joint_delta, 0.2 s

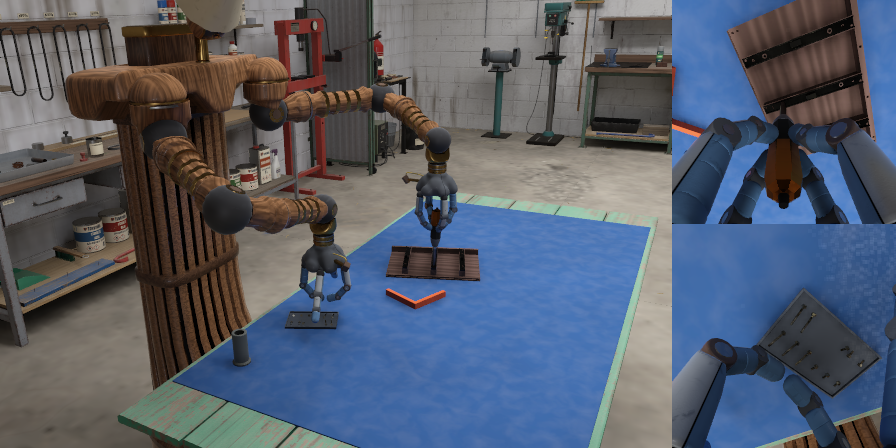R joints 34 81 -114 125 69 -76 -104, 469 -56 51, 0 -1 -100, -94 -34 0, 5, tips 0 -13 163, 143 0 160, 0 12 163, -146 0 157. L joints 64 92 -102 108 88 -78 -2, 639 377 173, 0 -1 -100, -71 71 -1, 24, tips 0 20 179, 22 0 178, 0 -24 179, -22 0 178. Torso joints 319. Base. Camera 1338 -1448 866, -48 81 -33, 87 50 -3

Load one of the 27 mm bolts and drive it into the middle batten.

R500498497498498501499499t500500500i504500497m500500500r500500500 L500498497500497502500485t496476485i474501484m498536477r535500476 B500500500
